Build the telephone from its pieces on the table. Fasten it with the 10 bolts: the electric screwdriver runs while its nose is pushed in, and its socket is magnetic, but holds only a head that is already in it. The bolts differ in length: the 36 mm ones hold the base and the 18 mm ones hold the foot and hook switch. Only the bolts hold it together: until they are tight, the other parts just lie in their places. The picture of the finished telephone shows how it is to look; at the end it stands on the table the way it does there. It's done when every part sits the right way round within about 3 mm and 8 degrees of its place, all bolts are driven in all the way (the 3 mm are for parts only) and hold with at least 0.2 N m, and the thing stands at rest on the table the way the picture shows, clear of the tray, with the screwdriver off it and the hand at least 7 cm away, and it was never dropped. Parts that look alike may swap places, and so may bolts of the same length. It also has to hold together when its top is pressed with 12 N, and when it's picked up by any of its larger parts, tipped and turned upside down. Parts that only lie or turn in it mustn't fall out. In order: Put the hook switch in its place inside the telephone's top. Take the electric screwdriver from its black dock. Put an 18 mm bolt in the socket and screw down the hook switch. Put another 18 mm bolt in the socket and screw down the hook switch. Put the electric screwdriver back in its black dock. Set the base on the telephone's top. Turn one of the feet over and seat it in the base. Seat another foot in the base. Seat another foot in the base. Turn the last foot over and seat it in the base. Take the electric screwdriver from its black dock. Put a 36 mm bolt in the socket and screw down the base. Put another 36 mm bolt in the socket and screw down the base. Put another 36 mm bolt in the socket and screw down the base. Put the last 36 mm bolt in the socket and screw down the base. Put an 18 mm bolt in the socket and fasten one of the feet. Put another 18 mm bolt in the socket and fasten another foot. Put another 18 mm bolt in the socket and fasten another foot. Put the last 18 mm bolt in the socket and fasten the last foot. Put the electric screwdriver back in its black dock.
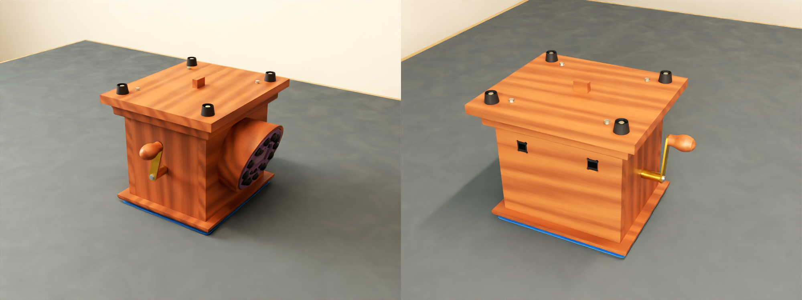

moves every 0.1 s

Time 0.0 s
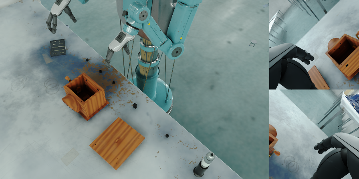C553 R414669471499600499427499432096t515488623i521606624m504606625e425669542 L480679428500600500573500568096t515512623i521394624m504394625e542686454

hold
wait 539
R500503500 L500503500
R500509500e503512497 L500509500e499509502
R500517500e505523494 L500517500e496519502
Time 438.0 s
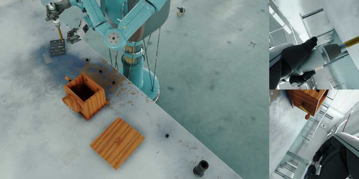C553 R404706491405528487513497401003t518534606i518560607m507543574e419709586 L401663467478537410598509480000t564404578i521470575m505471562e475677456

R487511516501517491500 L509504485500498500500
R487510516500517491500e510503495 L510504482
R487510517500516491500 L511505481500498499500
R488510517500516491500 L511506480500498499500
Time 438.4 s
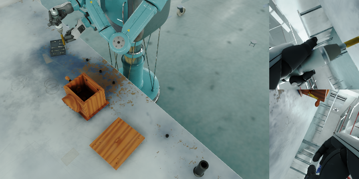C553 R398710499409540509489497401003t518534606i518560607m507543574e424710585 L405665459481537409598508482000t564404578i521470575m505471562e481679452

R490511517499516491500 L511506480501498500500
R490510517498516491500 L511505480501498500500
R491510517498516492500 L511505480
R491509516497517492500 L510505481500498500500
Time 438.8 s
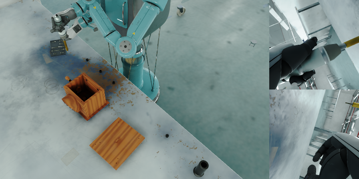C553 R394715507419552528466497406003t518534606i518560607m507543574e429711584 L410668451482537409598508484000t564404578i521470575m505471562e488681447

R492510516497517492500 L511505480
R493510515496516492500 L511505480500498500500
R494509515496516492500 L512506479501498499500e519499487
R495509515495516492500 L511505479501498499500
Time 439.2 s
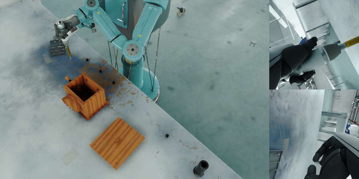C553 R391720514435563542444498417003t518534606i518560607m507543574e434712582 L415670442485537408599508487000t564404578i521470575m505471562e496681443

R495509515495516493500 L511505479500498500500
R494509514495516493500 L511505480500498500500
R494508514494516494500 L511505480500498500500
R495508513493516494500 L511505480501498500500
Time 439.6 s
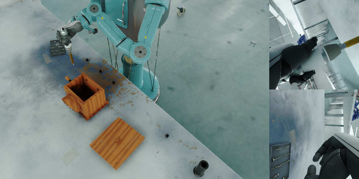C553 R390724520452572550426498433003t518534606i518560607m507543574e438712580 L420672433488537408599508490000t564404578i521470575m505471562e504681439

R496508513493516494500e505500497 L511506480501498500500
R496508512493516495500 L511506481
R496508512493516495500 L511505480500498500500
R496508511493516495500 L512505480
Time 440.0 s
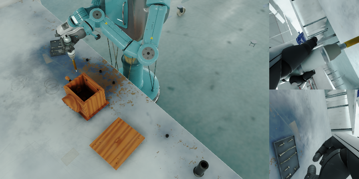C553 R388728525471581551412499452003t518534606i518560607m507543574e440712579 L425675425490537408599508493000t564404578i521470575m505471562e512681436

R496508510492516496500 L512506480500498499500
R496508511492516497500 L511506481
R496508511492516497500e502500499 L509506482501498500500e516495494
R496507510492516498500 L508507484
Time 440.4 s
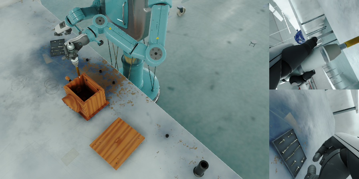C553 R387731530487588546404499474003t518534606i518560607m507543574e443712578 L429678417492537407600507495000t564404578i521470575m505471562e520679434

R495506508491516498500e497500500 L507508487
R496506508491516498500 L506510490500499500500
R495506508492516499500e496500501 L505510493
R495507508492516500500 L503511495
